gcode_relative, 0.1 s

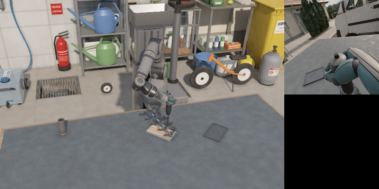R 481 -51 986, -18 86 -49, 98 16 -9, 0, tips 13 30 103, 18 43 104, 3 40 102. Base. Camera 1742 -602 1843, -82 24 -52, 27 96 1

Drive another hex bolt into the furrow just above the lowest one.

G4 P0
